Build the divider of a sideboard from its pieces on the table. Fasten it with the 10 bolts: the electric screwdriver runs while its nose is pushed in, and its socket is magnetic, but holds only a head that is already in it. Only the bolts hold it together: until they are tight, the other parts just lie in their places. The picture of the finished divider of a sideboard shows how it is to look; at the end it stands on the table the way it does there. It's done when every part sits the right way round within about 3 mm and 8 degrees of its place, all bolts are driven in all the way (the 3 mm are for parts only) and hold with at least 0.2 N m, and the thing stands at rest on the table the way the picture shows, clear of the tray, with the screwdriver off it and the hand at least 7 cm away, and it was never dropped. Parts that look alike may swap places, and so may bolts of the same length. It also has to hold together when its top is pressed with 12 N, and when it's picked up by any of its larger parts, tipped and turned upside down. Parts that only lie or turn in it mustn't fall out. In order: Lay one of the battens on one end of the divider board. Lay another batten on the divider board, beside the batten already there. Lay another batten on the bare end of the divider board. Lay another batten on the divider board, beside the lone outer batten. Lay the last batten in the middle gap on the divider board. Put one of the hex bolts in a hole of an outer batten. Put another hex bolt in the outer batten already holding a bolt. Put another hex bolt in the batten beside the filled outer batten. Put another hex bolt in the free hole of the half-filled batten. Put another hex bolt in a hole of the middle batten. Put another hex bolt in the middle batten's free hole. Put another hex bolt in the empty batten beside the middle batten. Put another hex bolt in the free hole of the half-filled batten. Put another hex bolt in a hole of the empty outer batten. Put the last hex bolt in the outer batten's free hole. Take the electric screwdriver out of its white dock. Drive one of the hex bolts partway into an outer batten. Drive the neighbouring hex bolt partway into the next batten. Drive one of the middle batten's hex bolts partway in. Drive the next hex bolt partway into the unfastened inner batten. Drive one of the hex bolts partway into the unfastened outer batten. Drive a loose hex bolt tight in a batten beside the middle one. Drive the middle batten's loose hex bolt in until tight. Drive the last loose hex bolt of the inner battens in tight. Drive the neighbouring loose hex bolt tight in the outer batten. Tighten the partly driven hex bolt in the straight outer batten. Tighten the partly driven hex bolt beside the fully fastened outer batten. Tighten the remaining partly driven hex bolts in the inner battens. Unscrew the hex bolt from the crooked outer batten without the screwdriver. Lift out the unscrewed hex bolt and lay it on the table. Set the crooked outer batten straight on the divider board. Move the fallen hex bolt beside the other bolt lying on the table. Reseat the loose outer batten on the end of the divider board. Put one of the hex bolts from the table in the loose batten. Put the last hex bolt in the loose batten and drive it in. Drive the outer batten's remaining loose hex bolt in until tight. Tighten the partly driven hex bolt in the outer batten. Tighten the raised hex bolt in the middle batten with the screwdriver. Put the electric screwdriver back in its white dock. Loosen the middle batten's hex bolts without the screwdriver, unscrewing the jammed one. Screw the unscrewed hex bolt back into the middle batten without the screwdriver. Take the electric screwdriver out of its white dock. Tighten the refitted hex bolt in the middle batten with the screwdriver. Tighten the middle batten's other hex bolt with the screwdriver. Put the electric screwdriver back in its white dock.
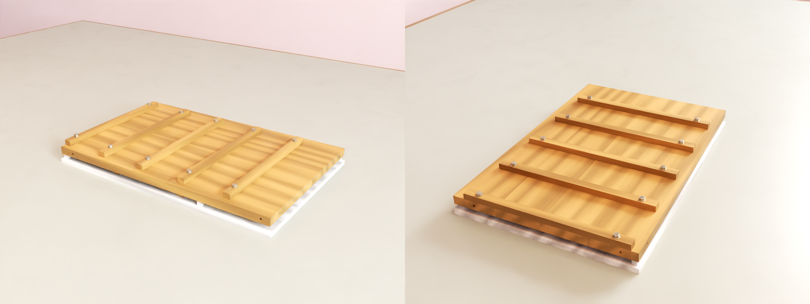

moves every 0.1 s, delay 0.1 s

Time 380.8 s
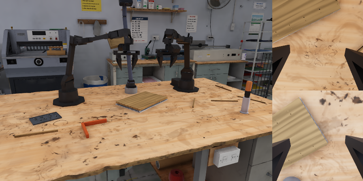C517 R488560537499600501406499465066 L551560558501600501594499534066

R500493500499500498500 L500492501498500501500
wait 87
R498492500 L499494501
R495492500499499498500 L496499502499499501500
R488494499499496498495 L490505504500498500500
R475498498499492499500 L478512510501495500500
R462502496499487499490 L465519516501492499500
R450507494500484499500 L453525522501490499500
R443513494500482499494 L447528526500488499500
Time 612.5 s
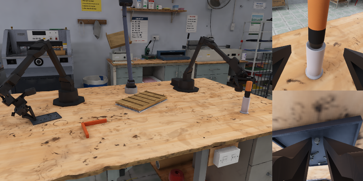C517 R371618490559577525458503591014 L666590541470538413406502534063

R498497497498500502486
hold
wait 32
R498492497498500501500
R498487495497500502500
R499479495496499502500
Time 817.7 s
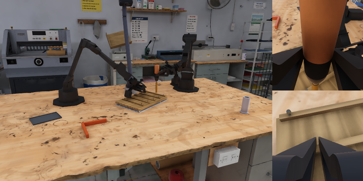C517 R521611591559564549559507420003 L531575569409538483482503598030

R500466494500501495500 L489488485
R491464486500502496500 L495489491498498502500
R481471474500505496500 L497489494
R473482465500507497500
R476495466499508497500
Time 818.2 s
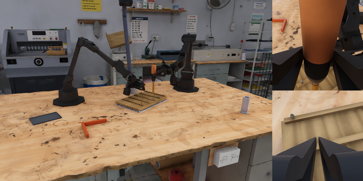C517 R518606588560563549558507419003 L527575564410538478478504597030

R484507475500506498500
R492511487500504499500
R498509494
R500507497
R501504498
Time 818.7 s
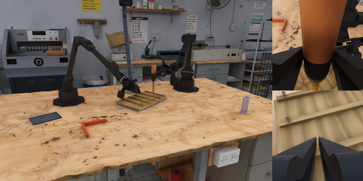C517 R512610579564563544553506415003 L527575563410538478478504597030

R500502498
R499503498500501501500
R498505498
R497507498499501502500
R496508498
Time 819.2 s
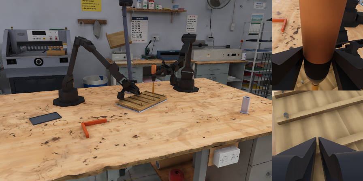C517 R511611579564563544552507415003 L527575563410538478478504597030

hold
hold
hold
hold
hold
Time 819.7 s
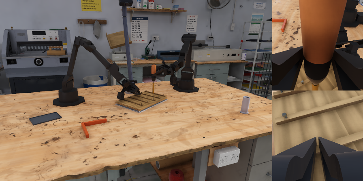C517 R512611579564563544552506415003 L527575563410537478478504597030

hold
hold
hold
hold
hold
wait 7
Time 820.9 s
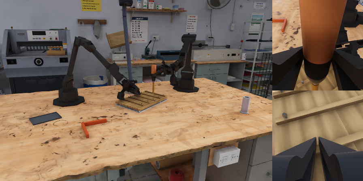C517 R512611579564563543552506415003 L527575563410537478478504597030

hold
hold
hold
hold
hold
hold
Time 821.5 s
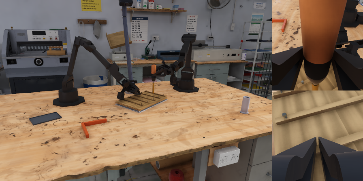C517 R512611579564563543552506415003 L527575563410537478478504597030

hold
hold
hold
hold
hold
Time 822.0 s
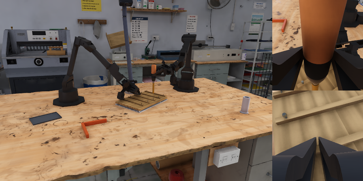C517 R512611579564563543552506415003 L527575563410537478478504597030

hold
hold
hold
hold
hold
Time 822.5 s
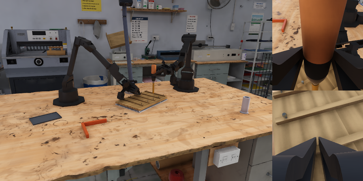C517 R512611579564563543552506415003 L527575563410537478478504597030

hold
hold
hold
hold
hold
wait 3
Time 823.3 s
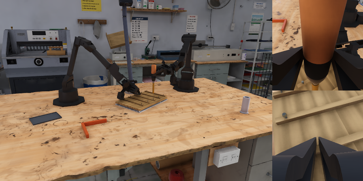C517 R512611579564563543552506415003 L527575563410537478478504597030

hold
hold
hold
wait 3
L498493498
L499498500499500502500
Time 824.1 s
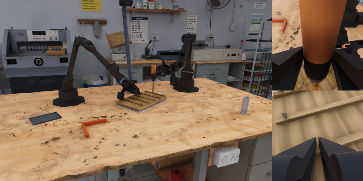C517 R512611579564563543552506415003 L527575563410537478478504597030

L501505501
L502511502501501502500
L502512502500503502500
L501507499500504502500
L500502498499505502500
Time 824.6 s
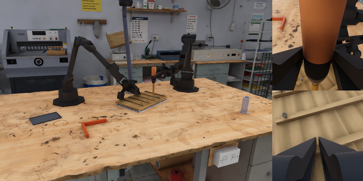C517 R512611579564563543552506415003 L527579564410537479479504598030

L500499498499505502500
L499495497
hold
hold
hold
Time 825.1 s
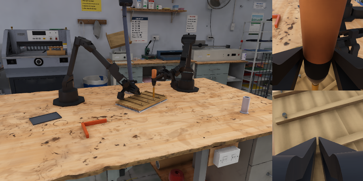C517 R512611579564563543552506415003 L527582564408537485485503599030

hold
hold
hold
hold
hold
hold
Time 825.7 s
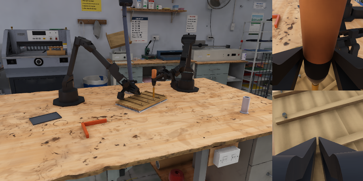C517 R512611579564563543552506415003 L527582564408537485485503599030

hold
L498491496498501502500
hold
L499493496498502502500
L499495497498503502500
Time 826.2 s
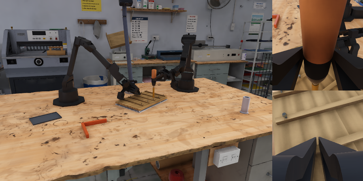C517 R512611579564563543552506415003 L527582564408537485485503599030

L499496497498504501500
L499497497498504501500
L499496496
L499496496498503501500
L499500498499502500500
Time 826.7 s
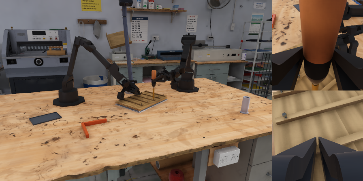C517 R512611579564563543552506415003 L527584565408537489490503599030

L500505499500501499500
L501508500501500498500
L501510500
L501510500
L501508501501500498500
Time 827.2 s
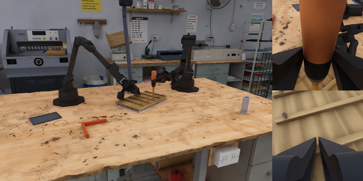C517 R512611579564563543552506415003 L527585564408538491491502600030

L501507501
hold
hold
hold
hold
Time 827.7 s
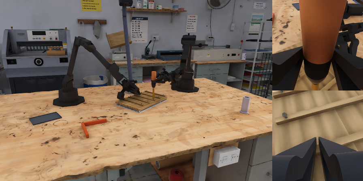C517 R512611579564563543552506415003 L527585564408538491491502600030

L501508501501500498500
L502509501
hold
L502509501
hold
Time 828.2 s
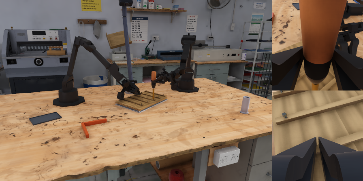C517 R512611579564563543552506415003 L527586564408538491491502600030

hold
hold
hold
hold
hold
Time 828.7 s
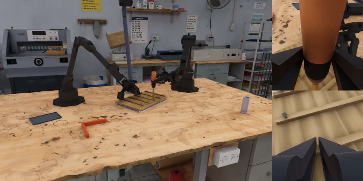C517 R512611579564563543552506415003 L527586564408538491491502600030

L501505501
L500494501498499500500
L498483500496499502500
L498478500496498502500
L498475500
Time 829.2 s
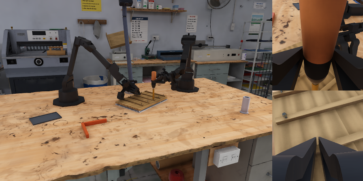C517 R512611579564563543551506415003 L527585564408538490490502599030

L498465499495498502500
L496456495495498503500
L488456484496495503500
R497504500 L479463473496494502500
R501493500499499499500 L471469466496492502500
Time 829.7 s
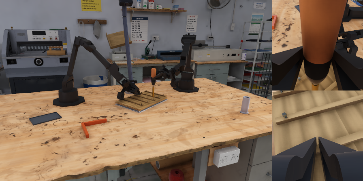C517 R512611579564563543551506415003 L526579562409538486486502599030

R505481500500499496500 L468477464497491502500
R507475499 L475484471497493502500
R505469496500500495500 L484487481
R500467486500503496500 L492488489497498502500
R493469474500506496500
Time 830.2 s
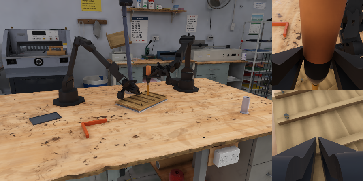C517 R511610579563564544552507415003 L517575552410538478478504597030

R486477462500509497500
R483488456500510498500
R486502464499509498500
R492511477499506499500
R497512490
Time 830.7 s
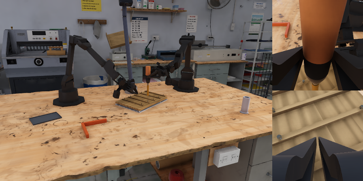C517 R507606566568563537543507410003 L517575552410538478477504597030

R499511496
R500507497
R500503497
R499503498500501500500
R497504498500501501500
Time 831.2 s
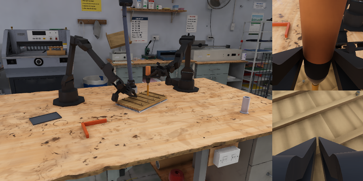C517 R506610564569563535541506409003 L517575551410538478477504597030

R497505499500501502500
R496507498
hold
R496507499499500502500
hold
